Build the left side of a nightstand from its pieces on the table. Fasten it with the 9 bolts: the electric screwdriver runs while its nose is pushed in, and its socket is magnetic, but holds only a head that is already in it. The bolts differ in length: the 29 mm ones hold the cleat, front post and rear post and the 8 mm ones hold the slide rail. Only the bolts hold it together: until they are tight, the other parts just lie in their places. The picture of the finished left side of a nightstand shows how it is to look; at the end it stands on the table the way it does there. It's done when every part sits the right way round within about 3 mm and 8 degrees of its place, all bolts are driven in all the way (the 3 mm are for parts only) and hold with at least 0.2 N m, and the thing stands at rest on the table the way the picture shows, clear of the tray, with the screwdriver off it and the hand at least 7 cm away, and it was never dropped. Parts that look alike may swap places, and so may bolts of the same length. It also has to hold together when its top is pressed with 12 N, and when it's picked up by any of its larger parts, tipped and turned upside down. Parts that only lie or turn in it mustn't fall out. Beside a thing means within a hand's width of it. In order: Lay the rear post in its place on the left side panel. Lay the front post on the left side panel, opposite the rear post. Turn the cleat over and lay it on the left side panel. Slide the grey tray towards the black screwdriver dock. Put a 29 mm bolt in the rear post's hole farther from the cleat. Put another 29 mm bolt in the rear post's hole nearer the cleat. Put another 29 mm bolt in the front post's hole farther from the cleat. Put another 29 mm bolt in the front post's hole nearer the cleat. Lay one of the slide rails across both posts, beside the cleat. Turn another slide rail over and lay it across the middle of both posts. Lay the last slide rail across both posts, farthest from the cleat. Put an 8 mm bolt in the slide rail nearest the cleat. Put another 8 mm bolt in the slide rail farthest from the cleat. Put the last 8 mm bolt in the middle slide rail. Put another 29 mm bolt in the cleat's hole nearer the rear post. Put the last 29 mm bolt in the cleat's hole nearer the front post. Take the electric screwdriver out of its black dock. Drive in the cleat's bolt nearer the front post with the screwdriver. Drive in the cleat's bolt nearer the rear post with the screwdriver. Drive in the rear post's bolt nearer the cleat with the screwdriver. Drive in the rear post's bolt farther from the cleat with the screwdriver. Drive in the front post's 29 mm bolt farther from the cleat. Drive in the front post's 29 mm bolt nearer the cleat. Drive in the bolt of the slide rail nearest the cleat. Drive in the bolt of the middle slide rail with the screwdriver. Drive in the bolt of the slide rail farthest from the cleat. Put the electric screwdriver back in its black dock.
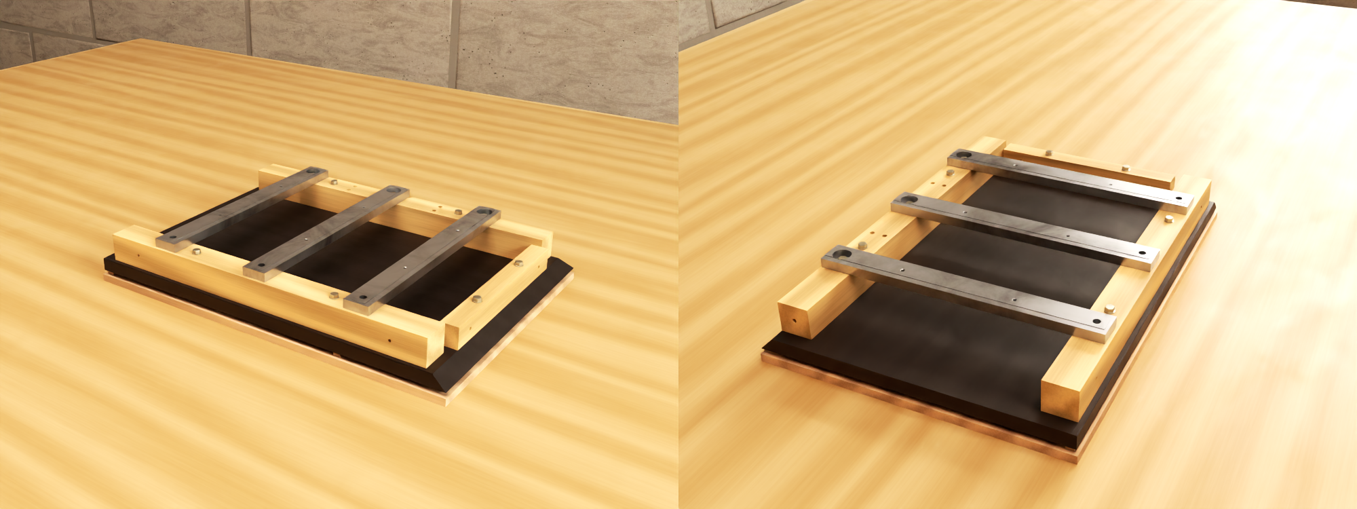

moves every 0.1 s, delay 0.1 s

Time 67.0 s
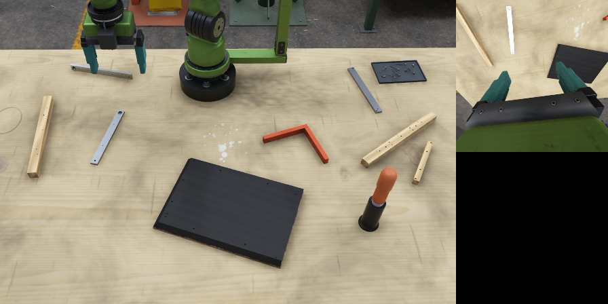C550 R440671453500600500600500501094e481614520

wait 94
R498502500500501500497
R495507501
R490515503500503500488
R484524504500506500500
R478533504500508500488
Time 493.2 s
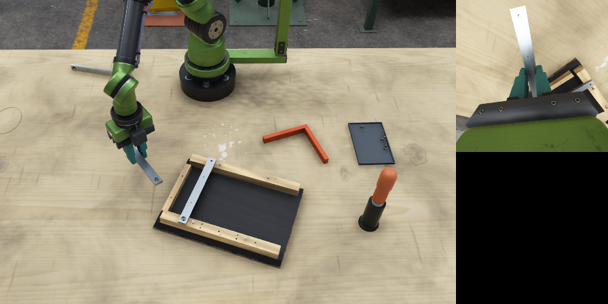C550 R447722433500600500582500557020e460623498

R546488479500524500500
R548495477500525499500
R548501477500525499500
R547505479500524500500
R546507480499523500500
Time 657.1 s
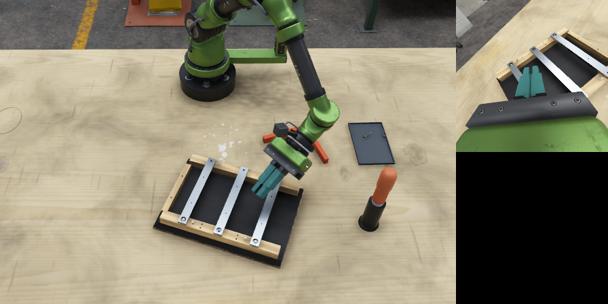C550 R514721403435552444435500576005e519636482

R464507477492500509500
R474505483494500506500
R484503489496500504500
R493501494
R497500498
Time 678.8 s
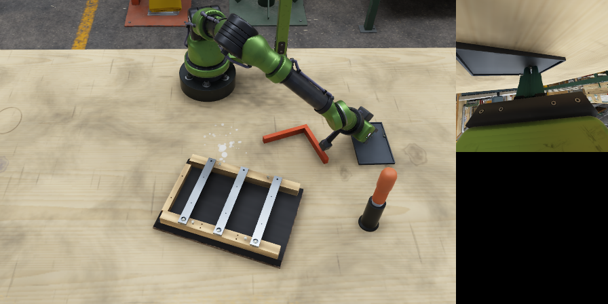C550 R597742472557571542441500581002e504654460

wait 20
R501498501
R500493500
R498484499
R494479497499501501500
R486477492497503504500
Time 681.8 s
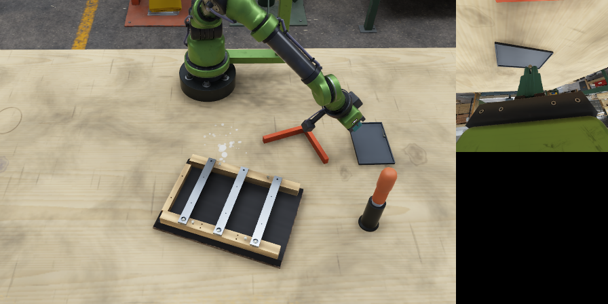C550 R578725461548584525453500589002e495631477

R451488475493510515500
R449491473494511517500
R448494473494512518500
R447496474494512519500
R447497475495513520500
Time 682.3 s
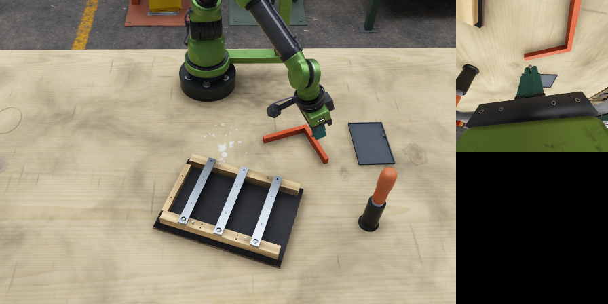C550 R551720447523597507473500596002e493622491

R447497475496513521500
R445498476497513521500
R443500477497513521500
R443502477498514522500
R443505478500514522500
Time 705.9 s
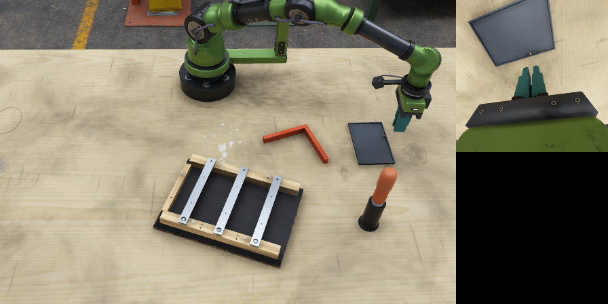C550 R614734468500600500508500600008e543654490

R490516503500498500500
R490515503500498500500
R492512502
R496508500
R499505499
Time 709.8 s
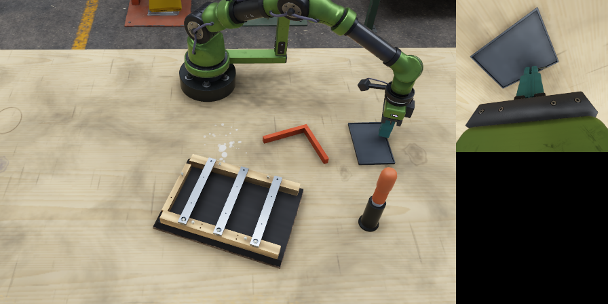C550 R604741469500600500541500591003e538648489

R487501498500534500500
R488501500500531500500
R491501501500525500500
R495504500500515500500
R498505499500506500500
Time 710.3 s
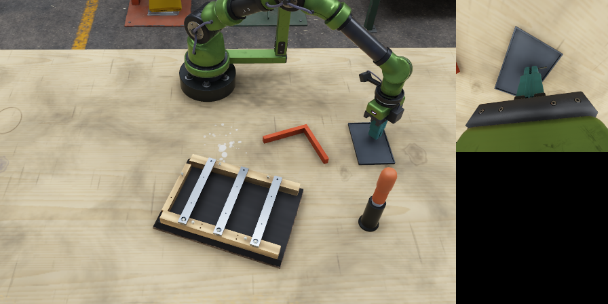C550 R599742469500600500579500561003e536645491

R499505499
R500503500
hold
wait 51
R500500500500501500514
R500500500500501500507
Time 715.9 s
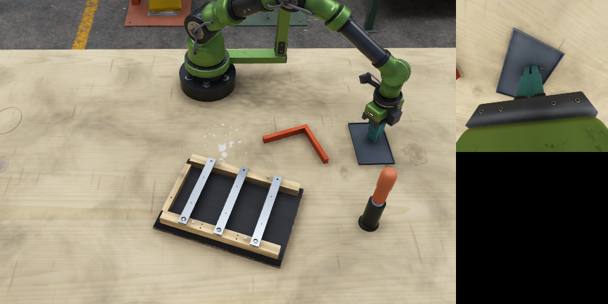C550 R599743468500600500580500560003e537645491

R500500500500500500500
hold
hold
R500498499500500500496
R500494499
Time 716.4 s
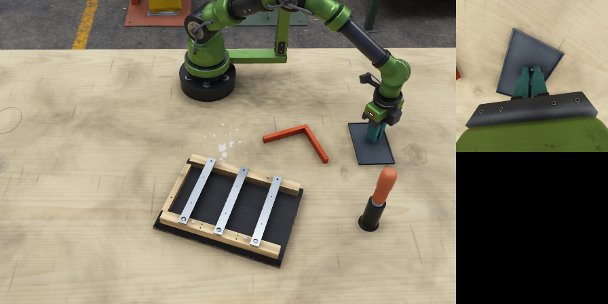C550 R599743468500600500580500560009e537645491

R500487499
R500479500499498500500
R499471499498494498500
R499463498496488496504
R498459495493480493504
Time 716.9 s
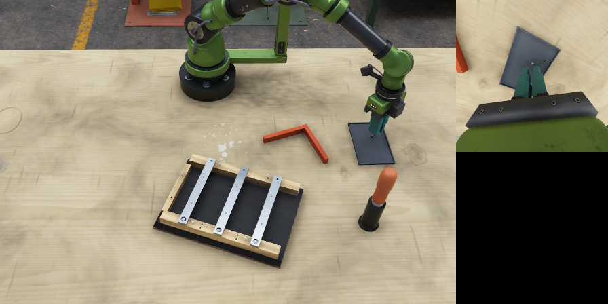C550 R599734468502600499578500563009e534641493

R499459495491473490500
R499465495491469487500
R500473497492467486500
R501483499494466485500
R501493501496466484503
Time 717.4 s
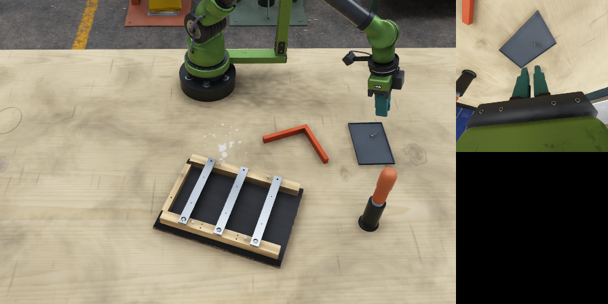C550 R598715466525596490539499592013e518628496

R501503502498466483500
R500512503500466483496
R499522503502467484500
R498531503504469485500
R496536504505472486506
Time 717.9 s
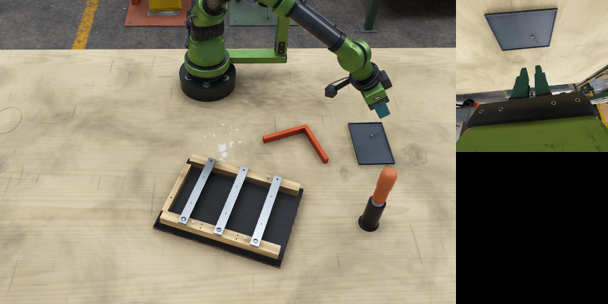C550 R599718467553584513478499597016e503632478

R494538504505476488500
R495533503504482491500
R498523502503488495500
R500512501502493497500
hold
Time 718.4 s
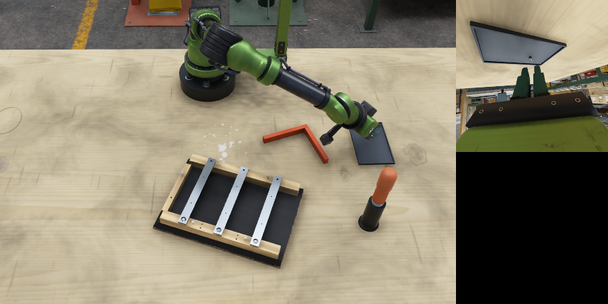C550 R597736469557571542441500581012e496660456

R499501500
hold
hold
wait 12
R501501501
R504503503
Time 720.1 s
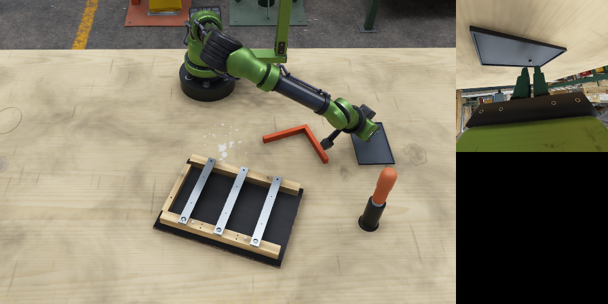C550 R597736469557570543440500580012e496660456

R508506506
R512509509
R512510509
R508509506
R504507502
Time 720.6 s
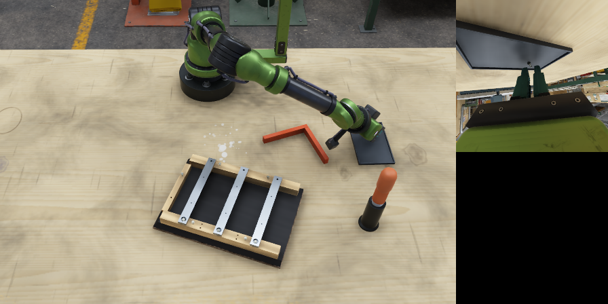C550 R601740472557570543440500580012e501662456

R502506501
hold
hold
R500501500500499501488
hold
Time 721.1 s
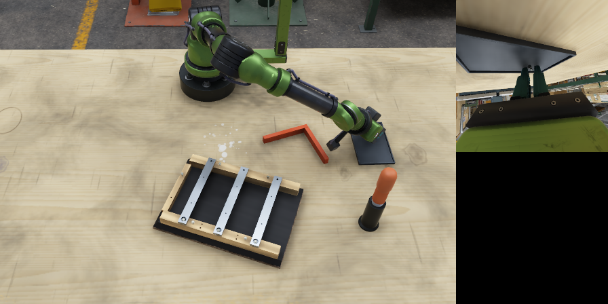C550 R602742473556570543440499580012e502664455

R500501500500500500500
hold
hold
R499501501
hold
hold
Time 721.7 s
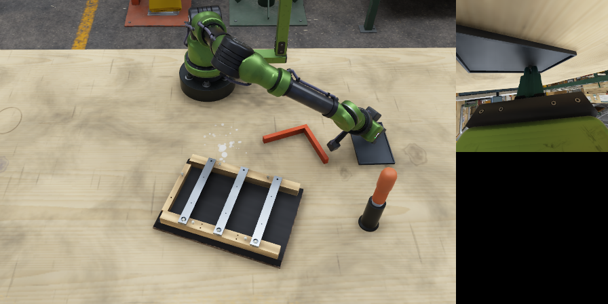C550 R602742473557570543440500580002e502664455

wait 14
R500499500
R500496500
R500490499
R498483498499500500500
R493479496498502502500
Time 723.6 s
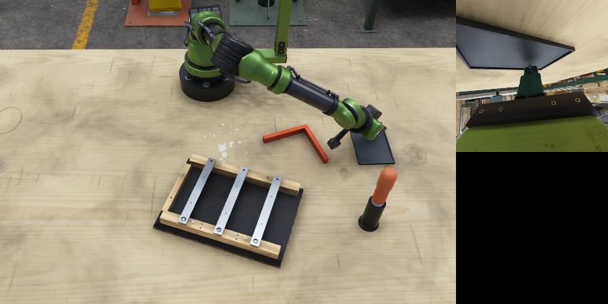C550 R602738472556571543440500580002e501661456

R486476493497503504500
R477477487496505506500
R467479480495507509500
R460482475494508511500
R457484473493508512500
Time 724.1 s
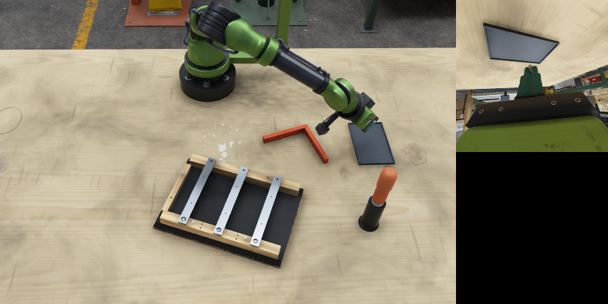C550 R590727465552579532448500585002e495647462

R456487472493509512500
R456489471494509513500
R454492472495509514500
R450494474494510515500
R448496476494511516500
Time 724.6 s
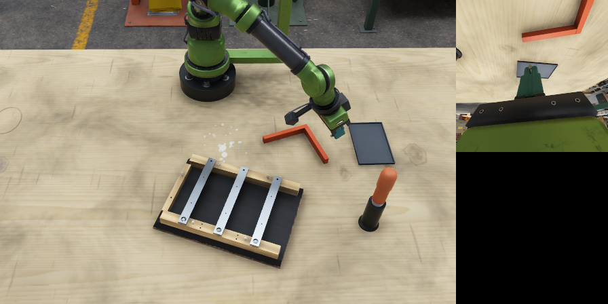C550 R564721449533593513464500593002e487630478

R448497477495511517500
R448498478496511517500
R448497478496512518500
R448498477496512518500
R450500475497512519500
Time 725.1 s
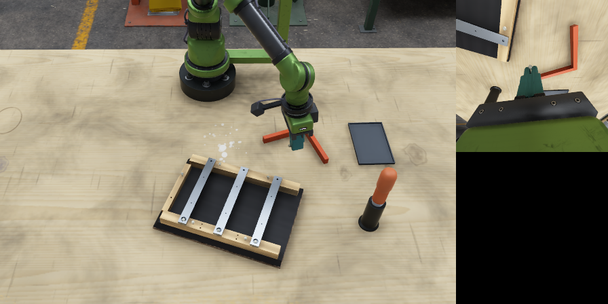C550 R539720439508600502483500599002e487625486

R449502475498512519500
R447502477499512519500
R447501479500512518500
R449502480501511518500e501511484
R450503480501511518500
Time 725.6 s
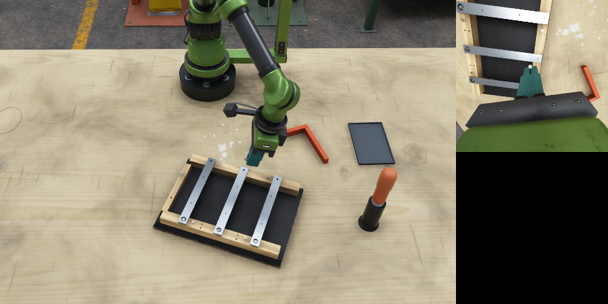C550 R509720425472596502507500600002e489627481

R450505480502511518500
R451506480503510517500
R451508479503510516500
R454509481503510514500
R460509484503508513500
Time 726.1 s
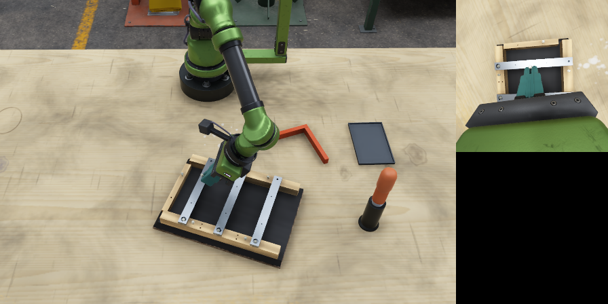C550 R485723415448584514525500597002e490635472

R469507488502506510500
R480504492502504507500
R488502496
R496501498
hold
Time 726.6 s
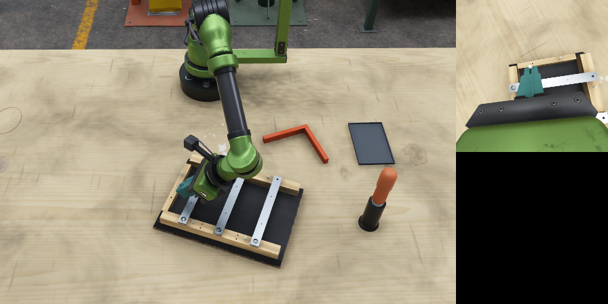C550 R472726411439576521533500594002e491644464

hold
R500500500
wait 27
R499501500
R497504501
R494507502
R492509503
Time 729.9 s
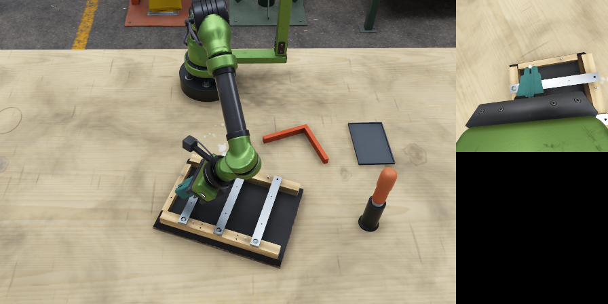C550 R472727411439576521533500594002e490644464

R491510504
R492510503
R494509502
R496507502
R498505501
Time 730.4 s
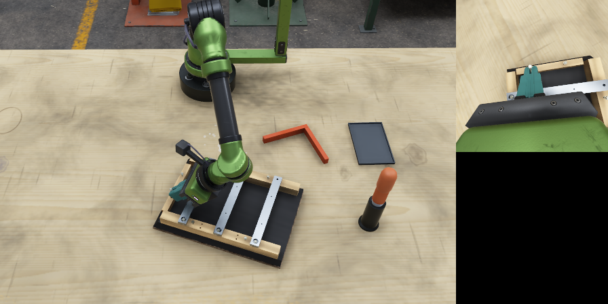C550 R468732412439576521533500594002e489645463

R500504501
R501503501
hold
R501502501500501500500
hold
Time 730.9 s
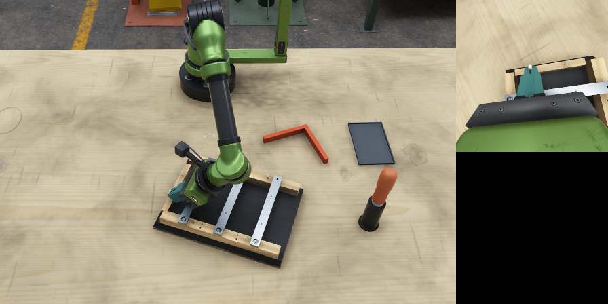C550 R467733413439576521533500594002e488646463

hold
hold
hold
hold
hold
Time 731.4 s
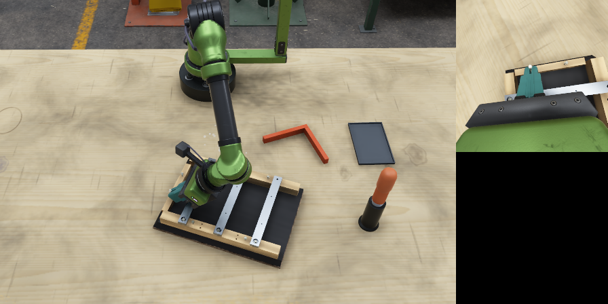C550 R468733413439576522534500594002e489646463

hold
hold
hold
hold
hold
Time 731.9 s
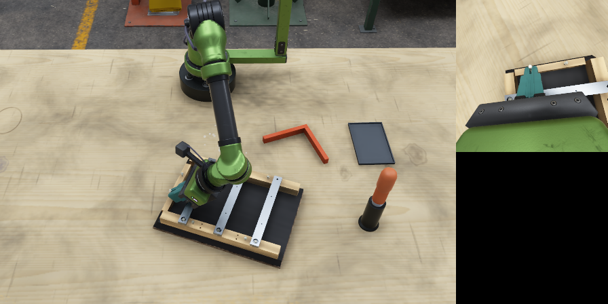C550 R468733413439576522534500594002e489646463

hold
hold
hold
hold
hold
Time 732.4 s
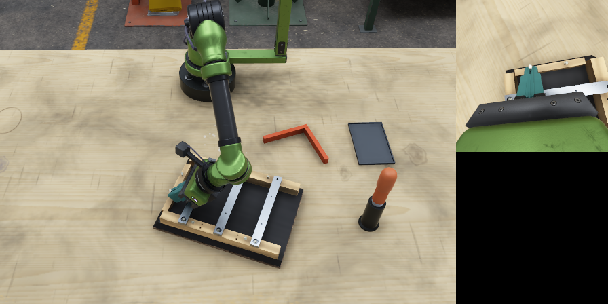C550 R468733413439576522534500594002e489646463

hold
hold
R501501500
R500500500
R500499500
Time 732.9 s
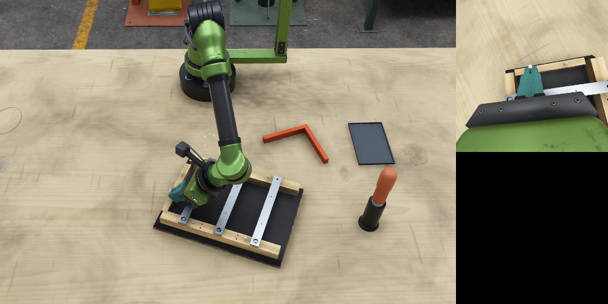C550 R468733413439576522534500594002e489646463

hold
R499500501
R499502501
hold
R501502501
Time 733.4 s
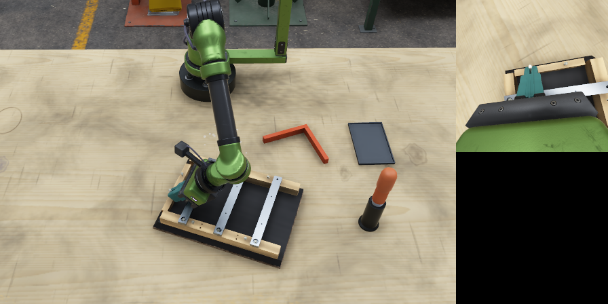C550 R467733413439576522534500594002e488646463

hold
hold
R500500500
hold
hold
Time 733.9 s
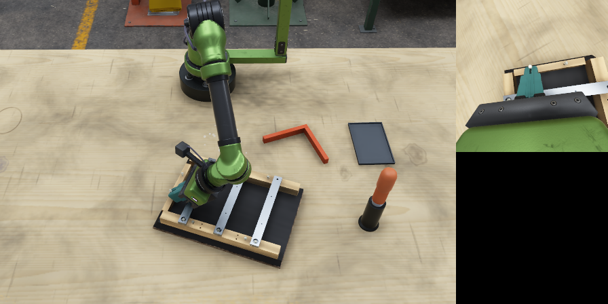C550 R468734413439576522534500594002e488646463

hold
hold
hold
hold
hold
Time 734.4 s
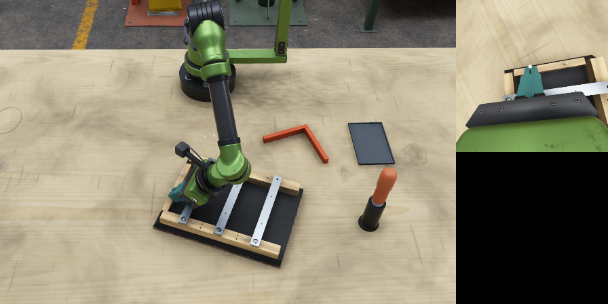C550 R468734413439576522534500594002e488646463

hold
hold
hold
hold
hold
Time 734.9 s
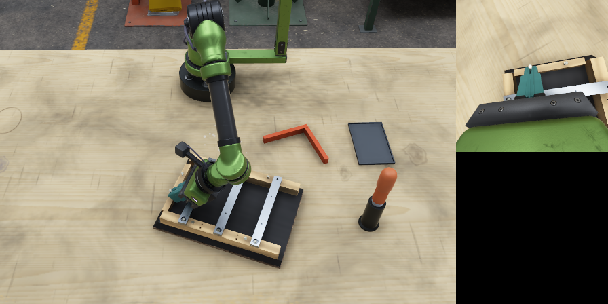C550 R468734413439576522534500594002e488646463

hold
hold
R500501500
hold
R499501500
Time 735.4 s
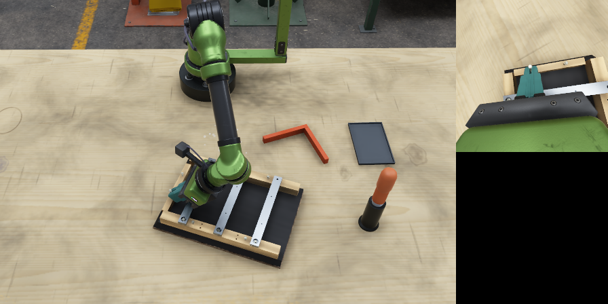C550 R468734413439576522534500594002e488646463

hold
hold
hold
hold
hold
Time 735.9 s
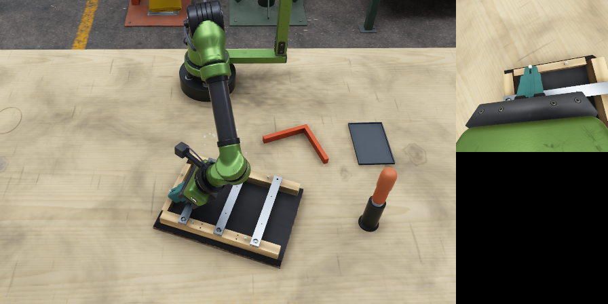C550 R467734413439576522534500594002e488646463

hold
hold
hold
hold
hold
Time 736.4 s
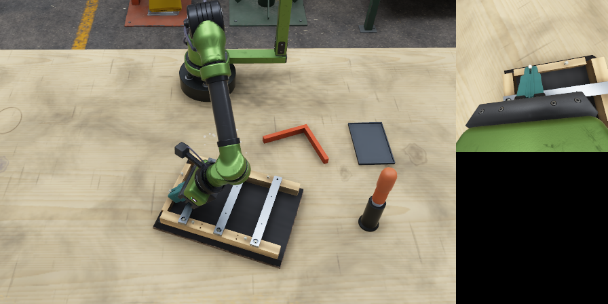C550 R467734413439576522534500594002e488646463

hold
hold
hold
hold
hold
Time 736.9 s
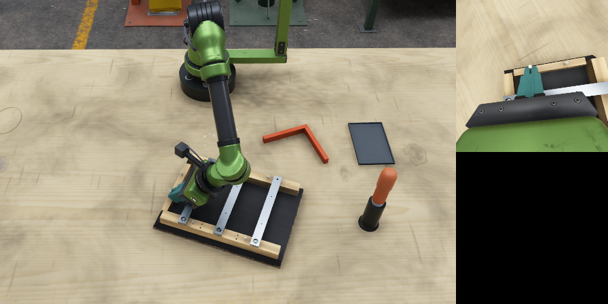C550 R467734413439576522534500594002e488646463

hold
hold
hold
hold
hold
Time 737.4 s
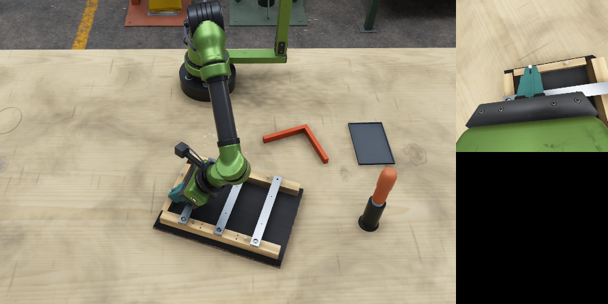C550 R467734413439576522534500594002e488646463

hold
hold
hold
hold
hold
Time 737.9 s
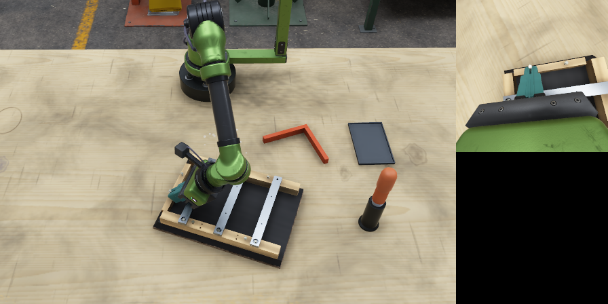C550 R467734413439576522534500594002e488646463

hold
hold
hold
hold
R500500500500500500514
